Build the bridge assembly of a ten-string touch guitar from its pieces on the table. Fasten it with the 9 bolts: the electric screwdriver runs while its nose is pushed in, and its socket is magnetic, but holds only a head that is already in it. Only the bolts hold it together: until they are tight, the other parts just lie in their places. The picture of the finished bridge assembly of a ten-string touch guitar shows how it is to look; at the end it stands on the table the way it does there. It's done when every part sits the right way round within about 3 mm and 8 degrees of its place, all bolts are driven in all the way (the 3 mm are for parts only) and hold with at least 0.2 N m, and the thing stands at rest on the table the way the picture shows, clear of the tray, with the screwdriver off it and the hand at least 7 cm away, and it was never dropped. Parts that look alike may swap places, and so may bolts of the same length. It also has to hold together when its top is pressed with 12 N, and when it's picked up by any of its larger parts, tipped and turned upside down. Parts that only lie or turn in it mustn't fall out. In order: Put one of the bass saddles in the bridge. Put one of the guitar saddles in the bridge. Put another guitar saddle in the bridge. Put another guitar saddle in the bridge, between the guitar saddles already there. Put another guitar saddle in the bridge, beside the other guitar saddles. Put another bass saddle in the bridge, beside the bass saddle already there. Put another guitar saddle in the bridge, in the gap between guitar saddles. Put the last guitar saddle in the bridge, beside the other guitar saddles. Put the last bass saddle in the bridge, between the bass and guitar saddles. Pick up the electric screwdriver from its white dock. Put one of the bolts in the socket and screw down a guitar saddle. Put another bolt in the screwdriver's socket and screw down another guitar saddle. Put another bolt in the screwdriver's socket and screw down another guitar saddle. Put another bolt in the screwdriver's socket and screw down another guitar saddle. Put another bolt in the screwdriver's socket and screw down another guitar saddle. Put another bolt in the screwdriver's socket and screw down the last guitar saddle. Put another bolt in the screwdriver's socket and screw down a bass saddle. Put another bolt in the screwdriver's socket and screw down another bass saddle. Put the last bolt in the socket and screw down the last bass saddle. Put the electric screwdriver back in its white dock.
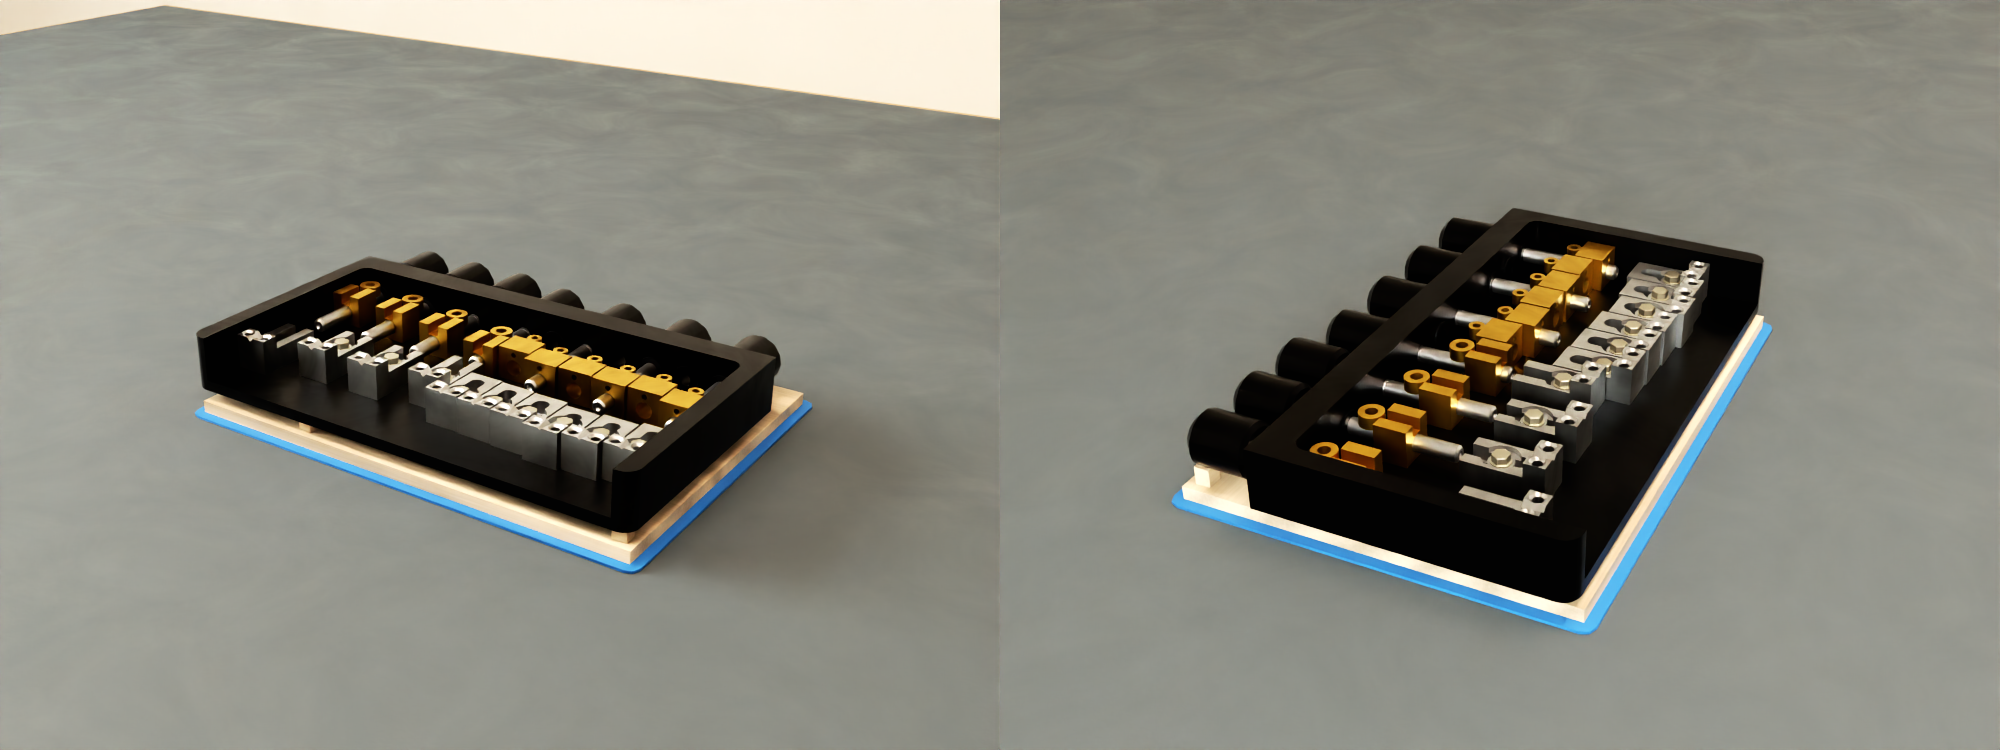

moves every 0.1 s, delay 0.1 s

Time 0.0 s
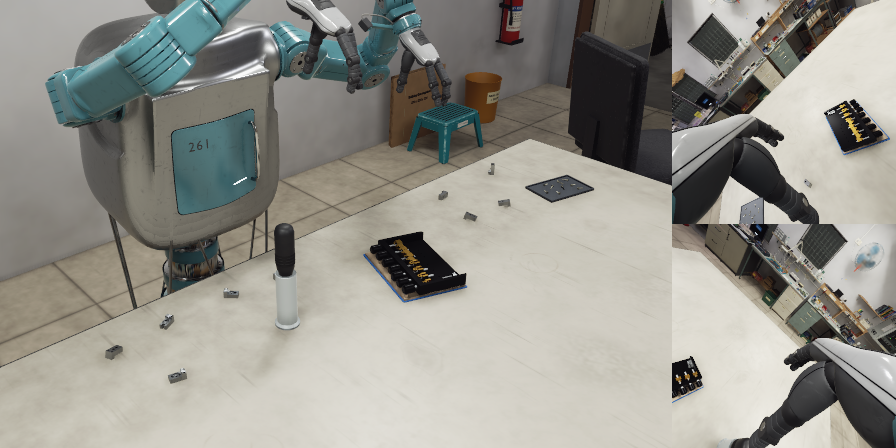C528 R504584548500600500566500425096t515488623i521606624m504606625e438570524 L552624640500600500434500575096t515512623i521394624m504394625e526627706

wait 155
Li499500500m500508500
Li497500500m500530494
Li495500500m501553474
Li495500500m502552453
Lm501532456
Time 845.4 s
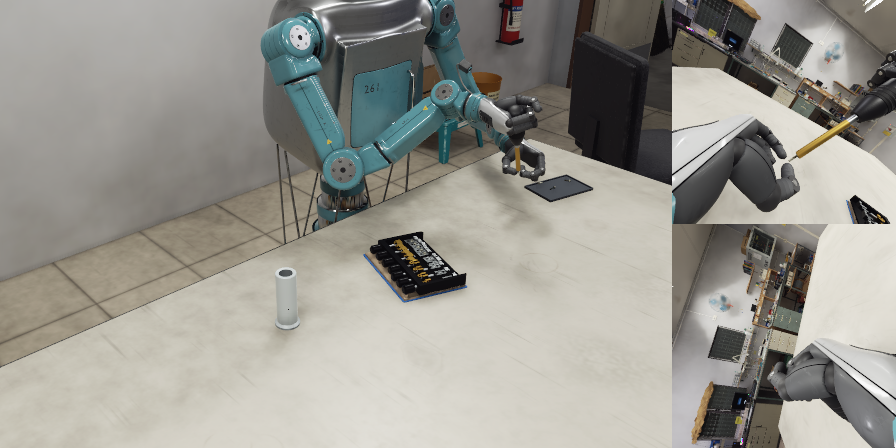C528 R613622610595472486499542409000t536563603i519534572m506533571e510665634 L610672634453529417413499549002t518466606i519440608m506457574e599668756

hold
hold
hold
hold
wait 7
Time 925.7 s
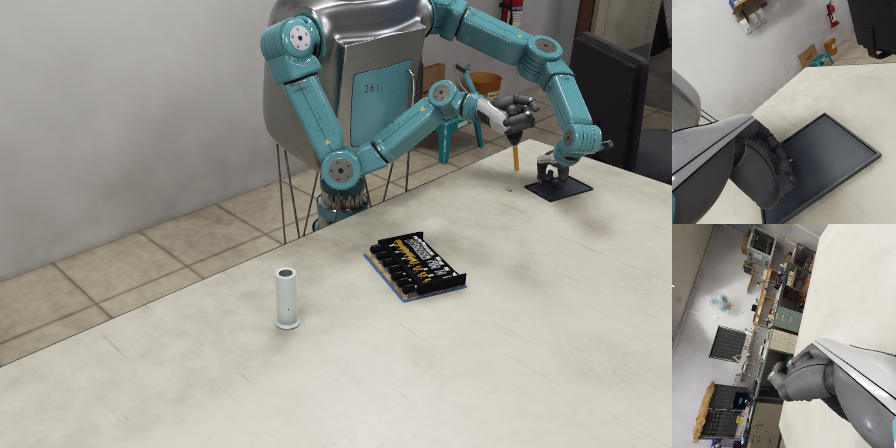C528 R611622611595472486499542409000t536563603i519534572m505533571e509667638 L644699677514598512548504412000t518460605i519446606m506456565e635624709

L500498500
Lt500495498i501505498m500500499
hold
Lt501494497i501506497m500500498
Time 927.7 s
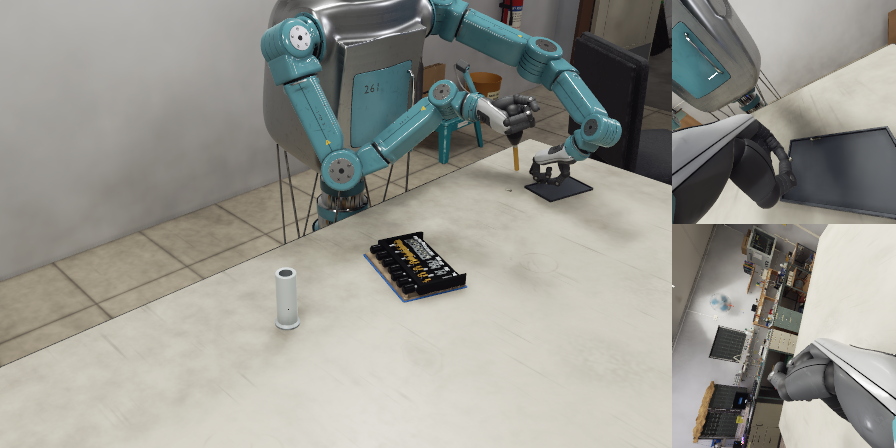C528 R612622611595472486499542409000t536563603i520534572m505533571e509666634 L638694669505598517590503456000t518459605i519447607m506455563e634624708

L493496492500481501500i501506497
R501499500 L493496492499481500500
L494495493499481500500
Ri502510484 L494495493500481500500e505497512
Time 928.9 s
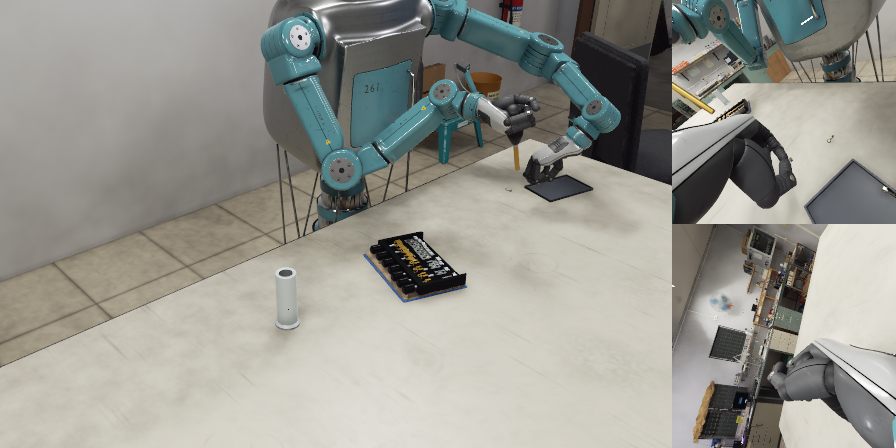C528 R612621611595472486499542409000t536563603i520534572m505533571e509666634 L630688658490598515592504538000t518459605i519447607m506455563e639625723

R501499501 L493496493499481500500
L494496492499481500500
L494496493500481500500t501492495
L494495493500481500500
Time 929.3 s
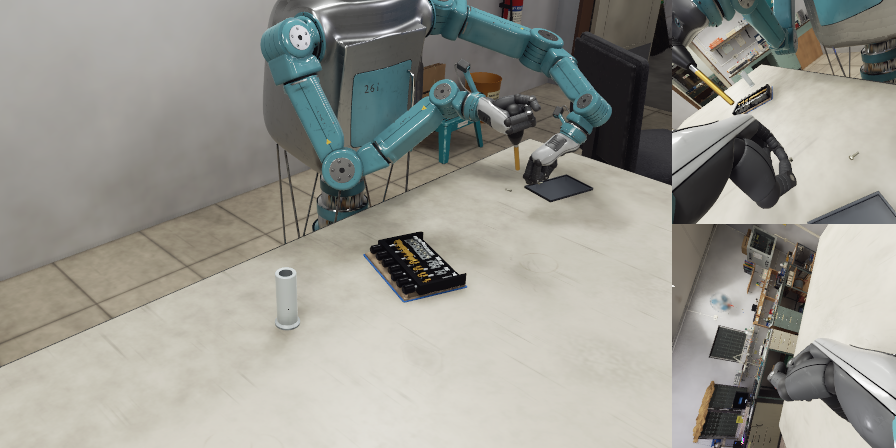C528 R612621611595472486499542409000t536563603i520534572m505533571e510666635 L627687655487598512580503560000t518459605i519447607m506455563e640623730

L493495493499481500500
L493496492499481500500
R501499500 L494496493500481500500
L494496493500481501500e502492509
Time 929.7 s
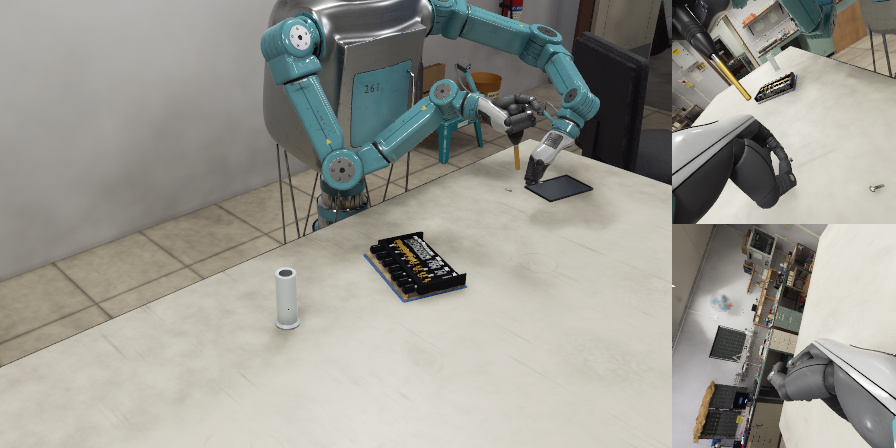C528 R612621611595472486499542409000t536563603i520534572m505533571e510666635 L625685652484598507557503582000t518459605i519447607m506455563e641622736

L494496493500481501500
L494496493500481502500
R500500500501500501500 L494496494501482504500
L495496494502482506500
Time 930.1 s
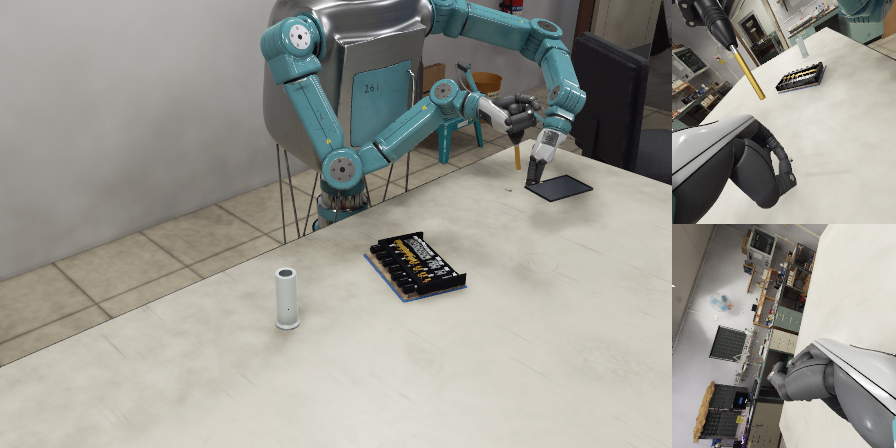C528 R612621611595472486499542409000t536563603i520534572m505533571e510665635 L622683649481598503532503595000t518459605i519447607m506455563e642620739

L495496494502482507500
L495496494502483508500
L496497494501485510500
L498498495501486512500
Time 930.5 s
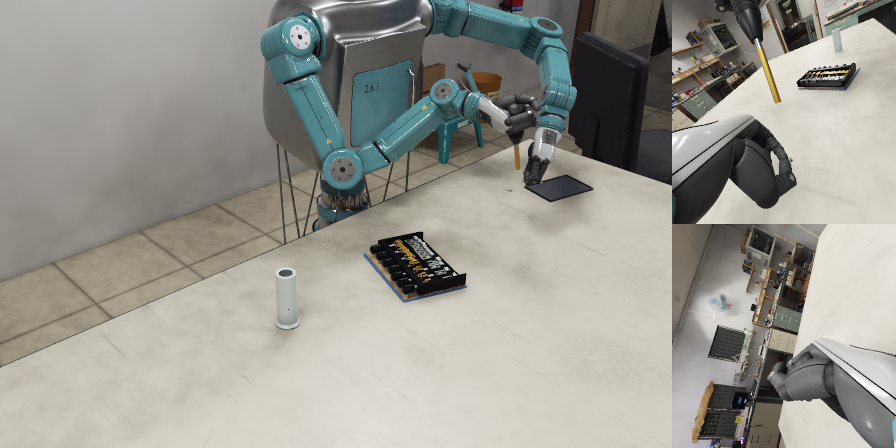C528 R612621611595472486499542409000t536563603i520534572m505533571e510665635 L619681646471596500507502600000t518459605i519447607m506455563e642619740

R501500500 L498498496501486514500
L498498496500487514500
L497498496500487514500
L497498496500487514500
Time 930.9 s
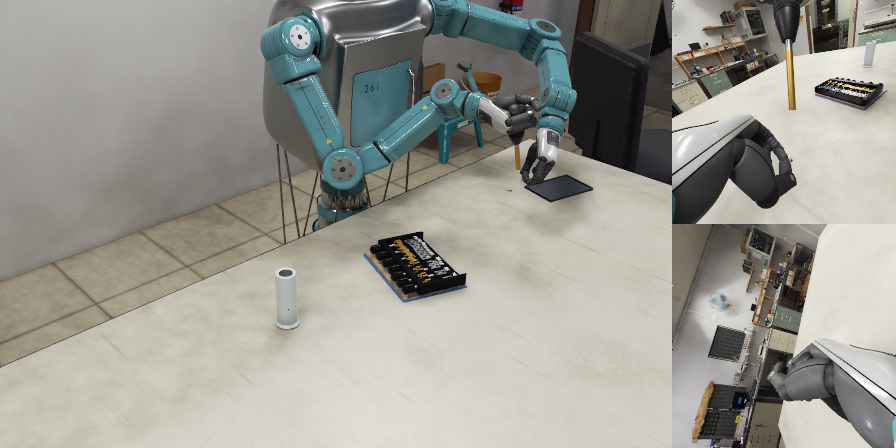C528 R613621611595472486499542409000t536563603i520534572m505533571e510665635 L618680644454589493486500599000t518459605i519447607m506455563e642621741

L497498497499487514500
L497499498497487513500e499502507
L497498497496487513500
R500500500 L497498497496487514500
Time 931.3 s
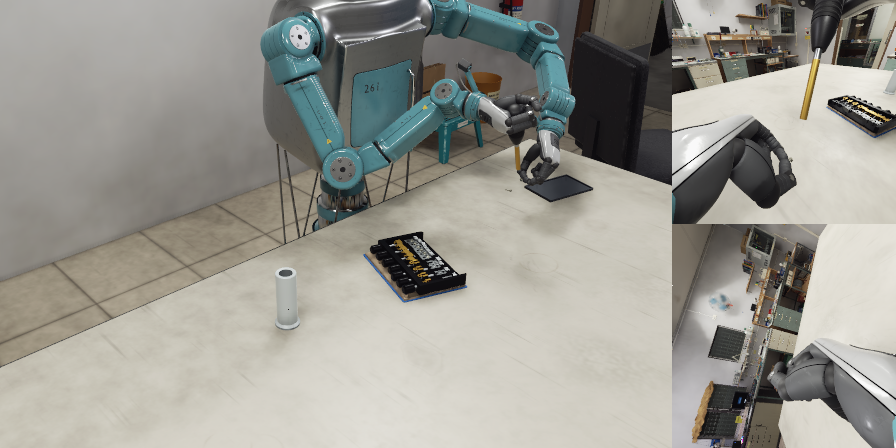C528 R613621611595472486499542409000t536563603i520534572m505533571e510665635 L616679642439577482468497595000t518459605i519447607m506455563e641622744

L497498497496487514500
L496498497496487513500
L496498498496487513500
R501499500 L497499498495487513500
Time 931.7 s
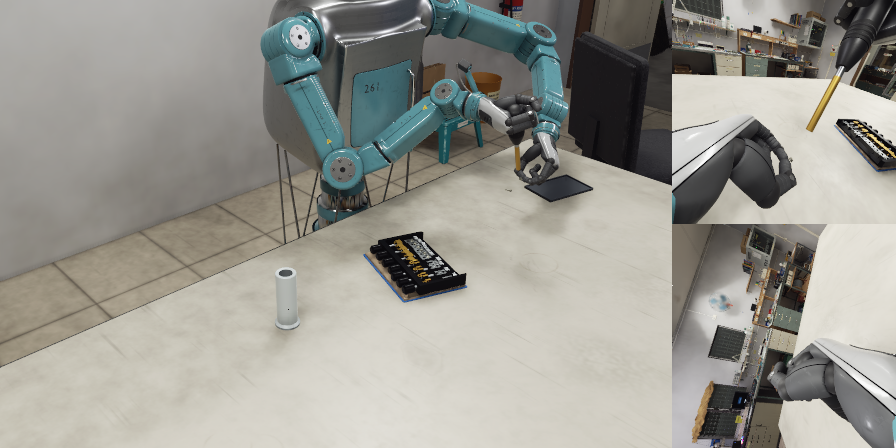C528 R613622611595472486499542409000t536563603i520534572m505533571e510665635 L614678640430563465451494587000t518459605i519447607m506455563e640624747

L496498497494487512500
L494498496493487512500
L494498497492487512500
L496498498492487512500
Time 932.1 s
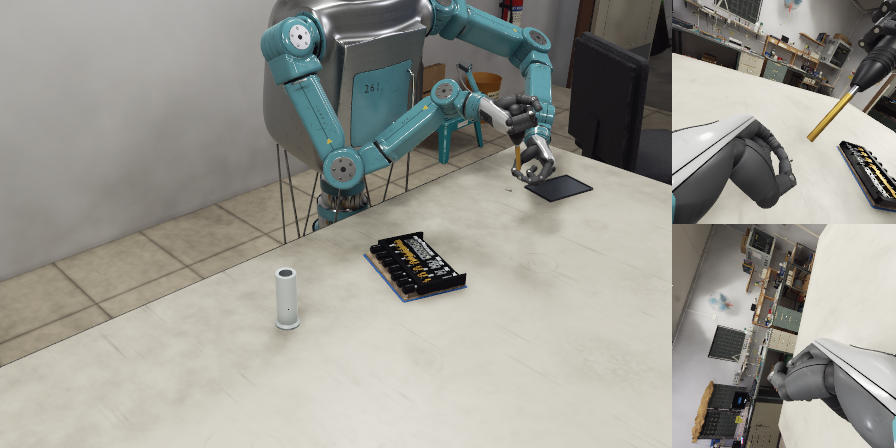C528 R613621611595472486499542409000t536563603i520534572m505533571e510665635 L612676638429546447437490577000t518459605i519447607m506455563e637631751

L497496497494488510500
L497494495495490508500
L498492495497494505500
R500500500 L498492496
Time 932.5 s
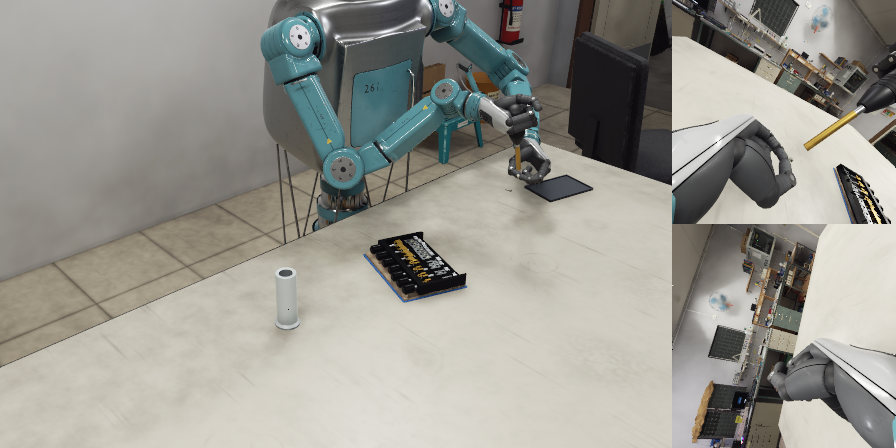C528 R613621611595472486499542409000t536563603i520534572m505533571e510665635 L610674636433530432426487566000t518459605i519447607m506455563e625647756

L498495497
L499498499
hold
hold
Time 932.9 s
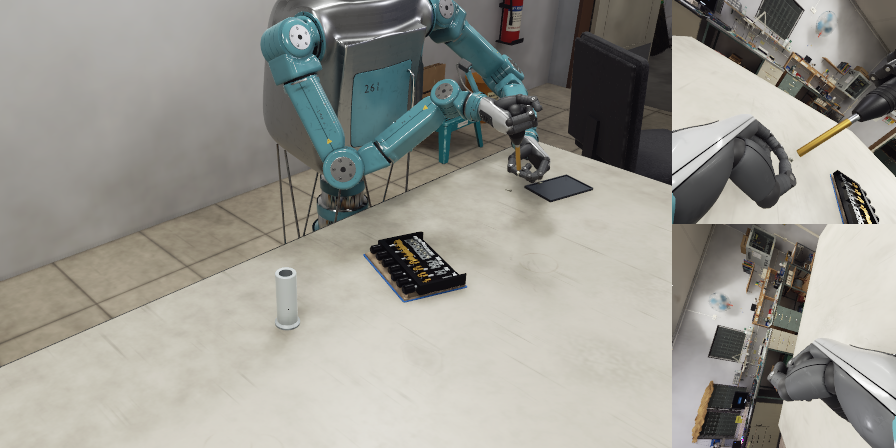C528 R613622611595472486499542409000t536563603i520534572m505533571e510665635 L609672635434528430425486565000t518459605i519447607m506455563e624649756

hold
Ri501510484
hold
hold
Ri502510484
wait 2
Rm501511486 L499498500498500500500
L499495499495502500500
L499495498492502501500
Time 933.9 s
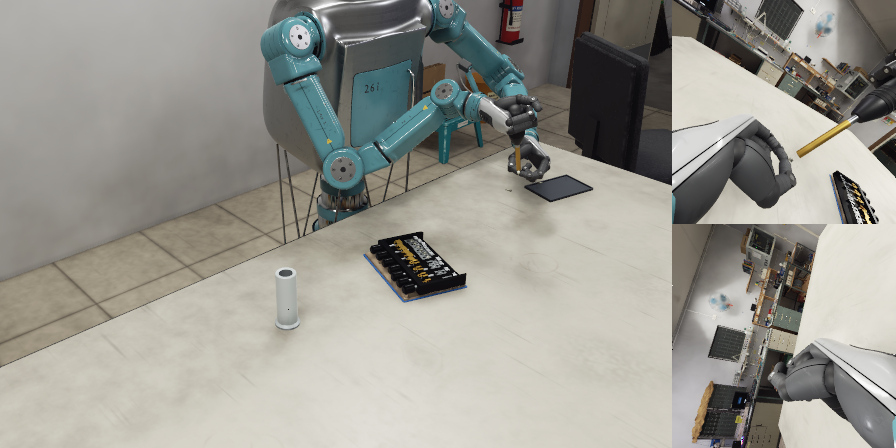C528 R613622611595472486499542409000t535563603i519534572m505534571e510665635 L609671635434527430425487565000t518459605i519447607m506455563e624649756

L500496498491502502500
L499498499491502502500
L501499499493501501500
Ri503510484 L500499499496501501500
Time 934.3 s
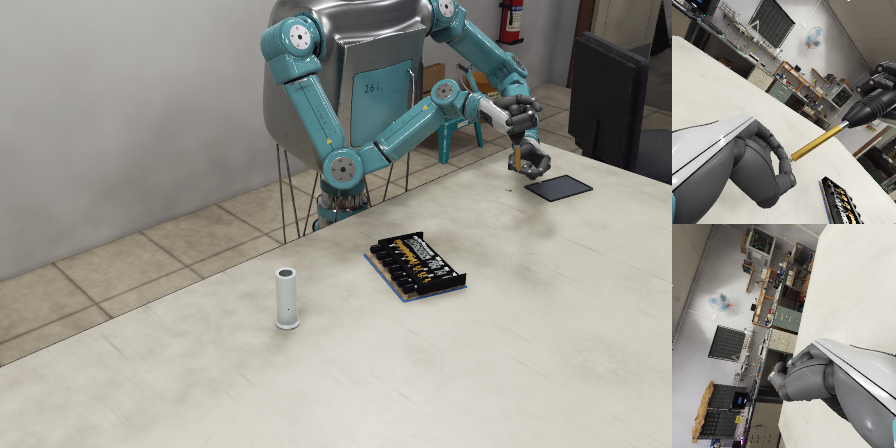C528 R613622611595472486499542409000t535563603i519534572m506534571e510665635 L609669634431517429428493569000t518459605i519447607m506455563e626647755

L499499499
L499499499499500500500
L499500499
hold
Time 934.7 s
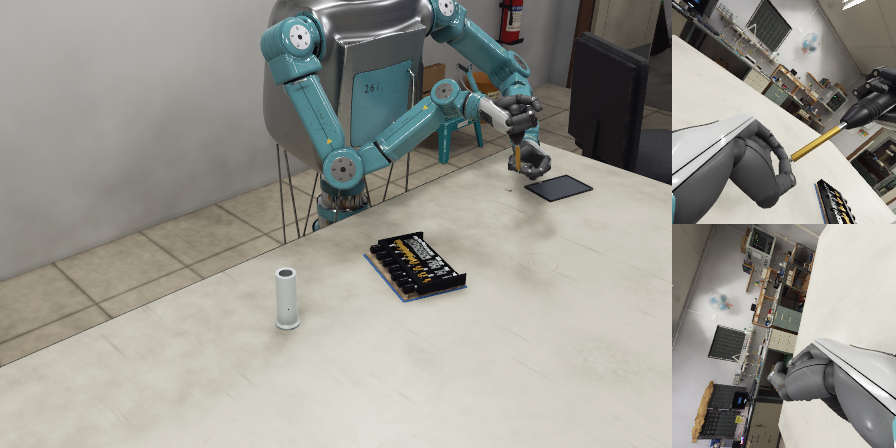C528 R613621611595473486499542409000t536563603i520534572m506533571e510665635 L609669633431514429428496570000t518459605i519447607m506455563e627646754

L500500498
L500500498
Ri502510484m500511486 L499500498
L499500498
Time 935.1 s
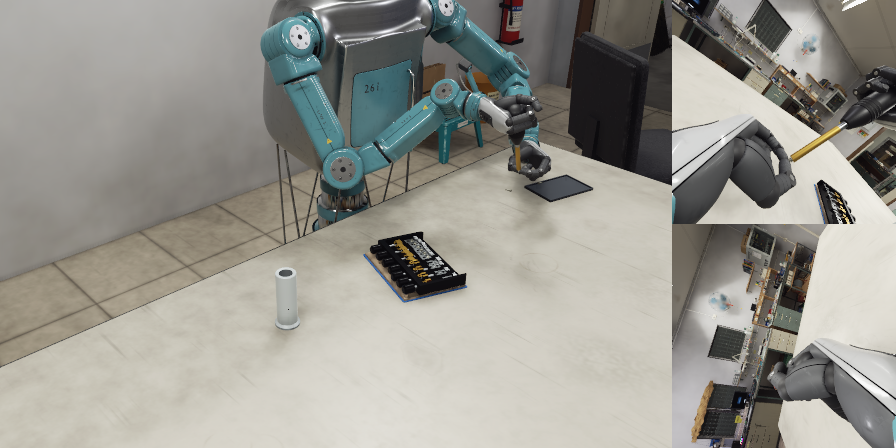C528 R613622611595473486499542409000t536563603i520534572m506534571e510665635 L609669633431514429428496569000t518459605i519447607m506455563e627647754

hold
L500499499502500499500
L500498500506499499500
R500500500501500500500 L500498502510498498500
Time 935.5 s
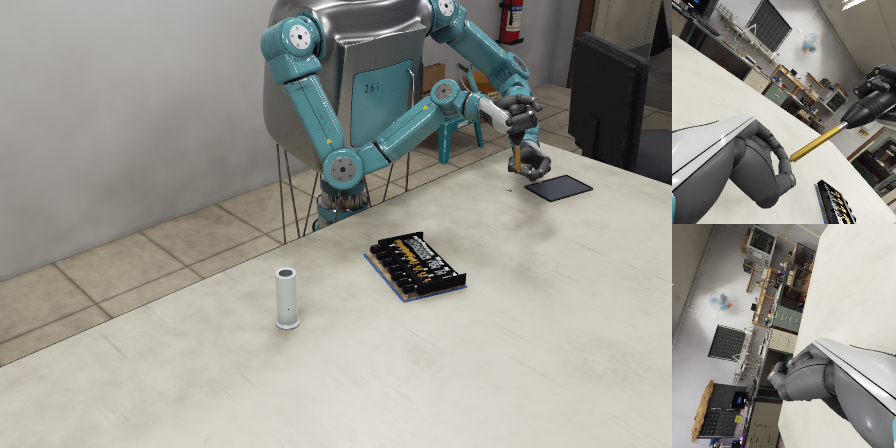C528 R613622611595473486499542409000t536563603i520534572m506534571e510665634 L609669632431515429428495569000t517459605i519447607m506455563e627647753

L499498502511498498500
L499498501509497497500
L499498500504494496500
L499499501499491495500i501506497
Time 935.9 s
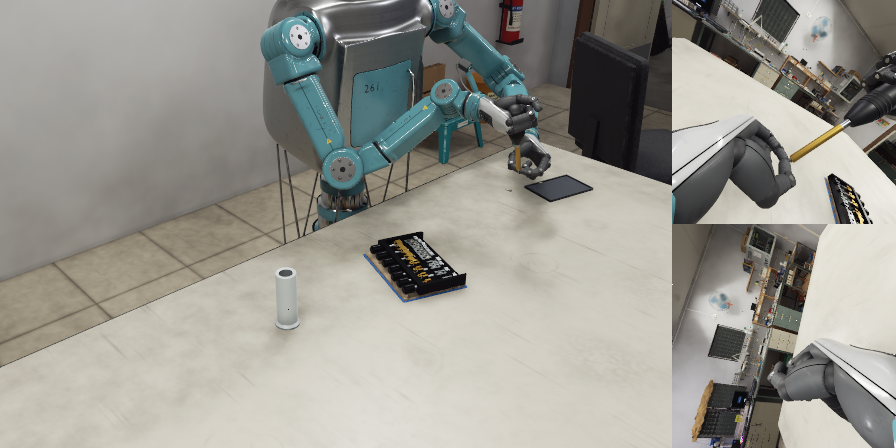C528 R613622611595473487499542409000t536563603i520534572m506534571e510665634 L609669633434527430426488566000t517459605i519447607m506455563e623650755

Rm500511486 L499499501497490495500
L499499500497490495500
L499500500497490495500
L499500501497492496500
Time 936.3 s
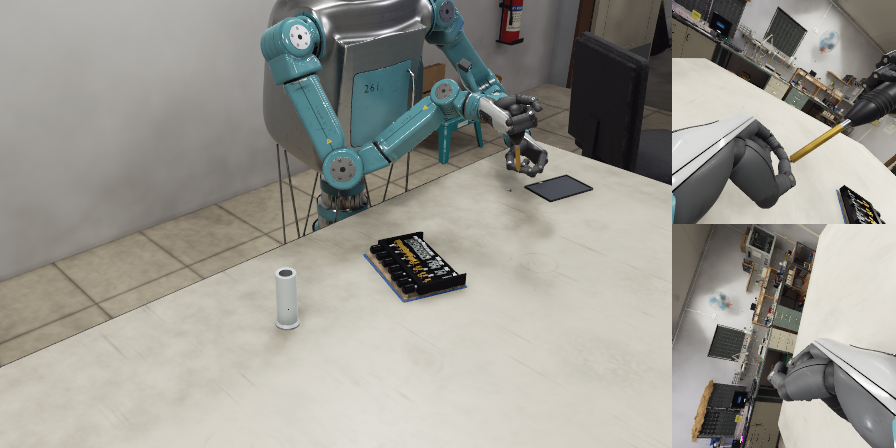C528 R613622611595473486499542409000t536563603i520534572m506534571e510665634 L609669633446530421417495555000t517459605i519447608m506455563e611661756

hold
hold
hold
R500499500
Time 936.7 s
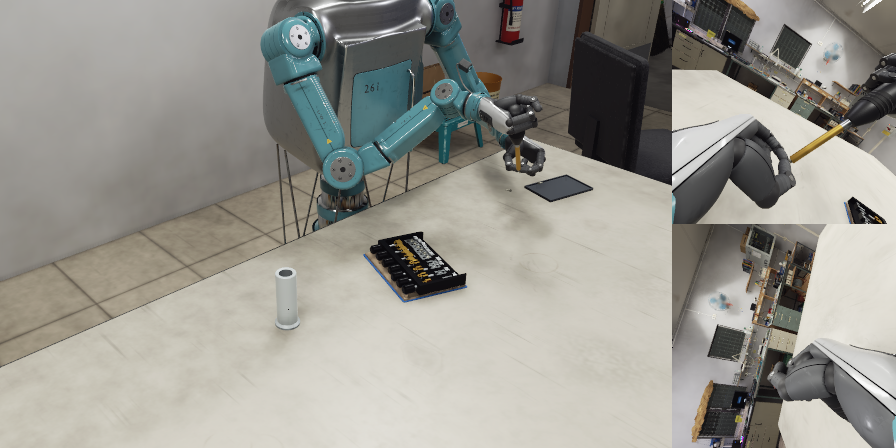C528 R613622611595473486499542409000t536563603i520534572m505534571e510665635 L610669633453530417413499549000t517459605i519447608m506455563e603665756

hold
hold
L500500499501503502500
L500500499502505503500
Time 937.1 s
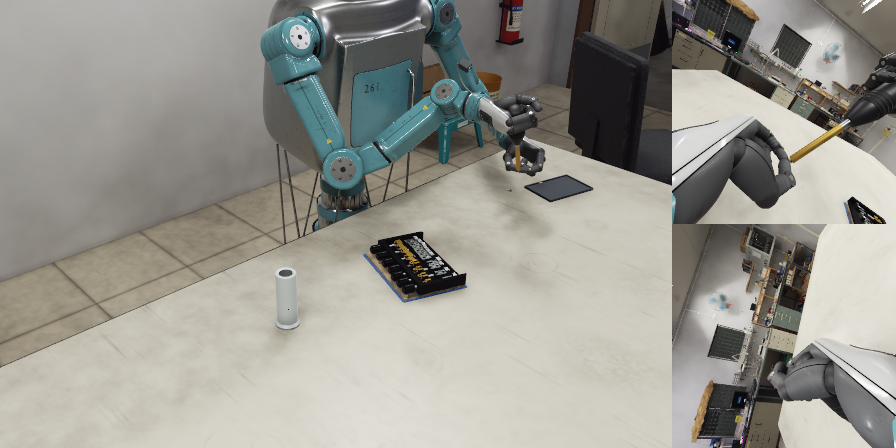C528 R613622611595473486499542409000t536563603i520534572m505534571e510665635 L609669633452530417413499550000t517459605i519447608m506455563e603665756

L500500500500501500500
L499500501498495497500
L498500501498491496500
L499500501498491496500
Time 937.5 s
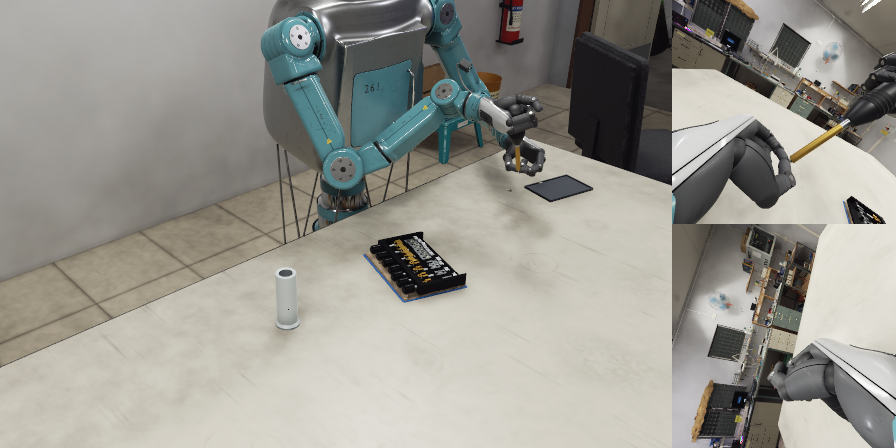C528 R613622611595473486499542409000t536563603i520534572m505534571e510665634 L609669633454530416412500548000t517459605i519447608m506455563e604665756

L500500500497491496500
L500500500497490495500
L499500501498490495500
L499501501498490495500
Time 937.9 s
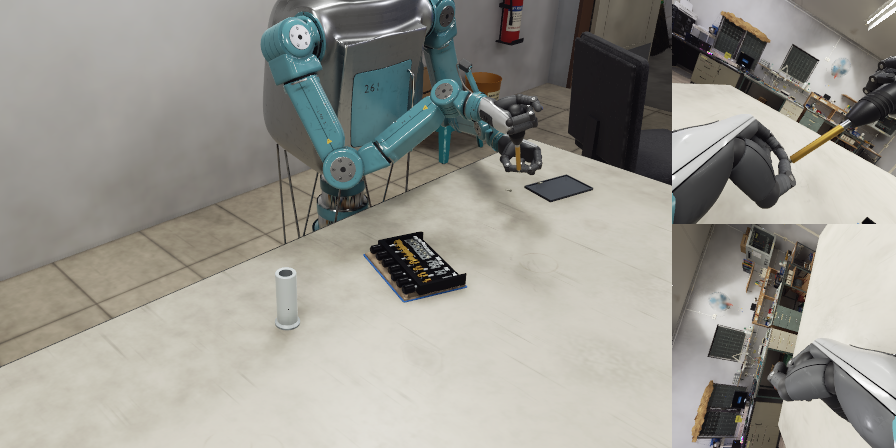C528 R613622611595473486499542409000t536563603i520534572m505534571e510665635 L610669633468529410407507536000t517459605i519447608m506455563e589672754

L499501500497490495500
L498501500497491496500t502492495e464506490
L499500500498491496500
L499500500498491496500
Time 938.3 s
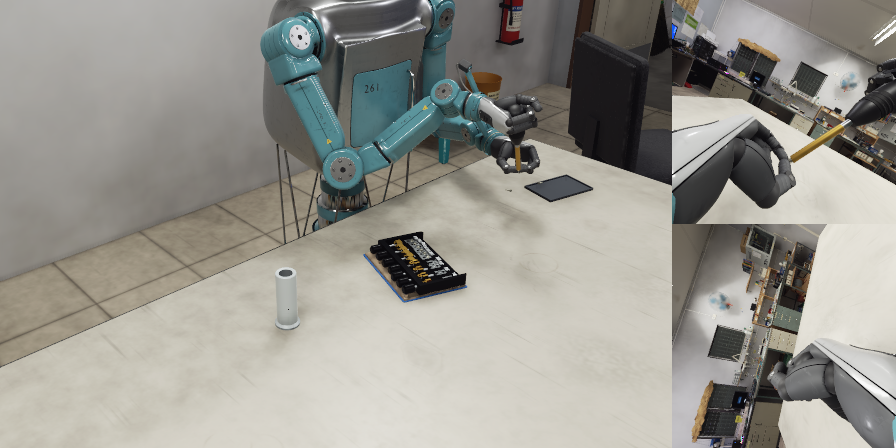C528 R613622611595473486499542409000t536563603i520534572m505534571e510665635 L610669633483527405404515522000t517459605i519447608m506455563e573675751

hold
L499500500499498499500
hold
hold
